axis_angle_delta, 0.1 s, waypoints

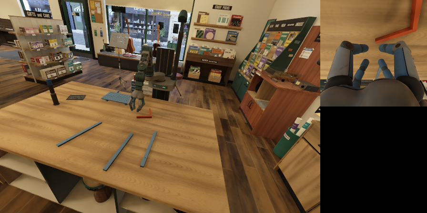R 696 -27 90, 30 0 -95, 66 72 21, 46, tips 0 -32 157, 33 0 158, 0 33 157, -33 0 157. Base. Camera 1578 340 695, -84 -16 -51, -24 96 10

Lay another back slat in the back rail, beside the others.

position: 4.9 8.0 -0.2; rotation: 0.07 -0.94 0.33 0.7; gripper: 4.6; index: 0.0 0.0 0.0; middle: 0.0 0.0 0.0; ring: 0.0 0.0 0.0
base: 0.0 0.0 0.0
